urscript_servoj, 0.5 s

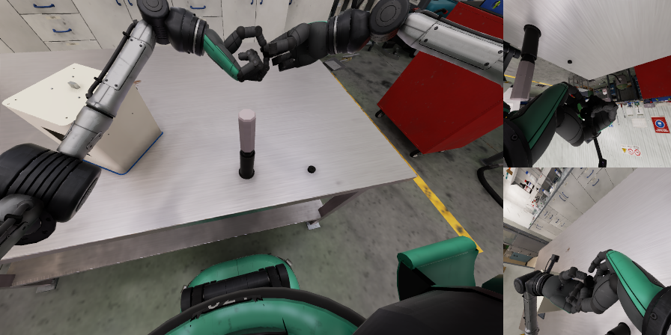R joints 102 73 -86 111 116 -34 74, 563 -134 267, 0 97 -26, 91 -11 -41, 21, tips 17 22 106, 17 72 108, 6 44 74, -10 41 66, -22 39 59. L joints 74 8 -43 69 107 -77 146, 562 -154 269, 0 -97 26, 42 23 87, 9, tips 18 -30 107, 18 -62 108, 7 -45 65, -10 -42 58, -21 -41 53. Torso joints 173. Base. Camera 168 -18 441, 51 -15 -85, -22 -98 5
servoj([1.7879, 1.2730, -1.5022, 1.9307, 2.0185, -0.5865, 1.2883]) # right
rq_move(200) # right
set_thumb([0.017, 0.022, 0.106]) # right
set_index([0.017, 0.072, 0.108]) # right
set_middle([0.006, 0.044, 0.074]) # right
set_ring([-0.010, 0.041, 0.066]) # right
set_little([-0.022, 0.039, 0.059]) # right
servoj([1.2938, 0.1335, -0.7424, 1.2096, 1.8718, -1.3468, 2.5541]) # left
rq_move(232) # left
set_thumb([0.018, -0.030, 0.107]) # left
set_index([0.018, -0.062, 0.108]) # left
set_middle([0.007, -0.045, 0.065]) # left
set_ring([-0.010, -0.042, 0.058]) # left
set_little([-0.021, -0.041, 0.053]) # left
set_torso([0.173])
set_base([0.000, 0.000, 0.0000])

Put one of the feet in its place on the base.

servoj([1.7345, 1.2857, -1.4338, 1.8515, 2.1794, -0.6607, 1.0104]) # right
set_ring([-0.010, 0.040, 0.065]) # right
set_little([-0.021, 0.039, 0.059]) # right
servoj([1.3332, 0.1637, -0.7356, 1.1744, 1.8780, -1.4458, 2.4575]) # left
rq_move(242) # left
set_thumb([0.017, -0.032, 0.105]) # left
set_index([0.019, -0.058, 0.106]) # left
set_ring([-0.010, -0.041, 0.059]) # left
set_base([0.000, 0.000, 0.0001])
